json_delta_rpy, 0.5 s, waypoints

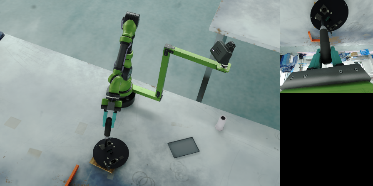R 352 81 967, 68 17 -71, -29 96 -5, 31. Camera 1297 494 2383, -64 -19 -75, -37 92 9

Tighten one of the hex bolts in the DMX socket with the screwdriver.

{"arm": {"position": {"x": -0.5, "y": -0.3, "z": -3.7}, "rotation": {"roll": -0.3, "pitch": 0.3, "yaw": 0.0}, "grip": 0.00}}
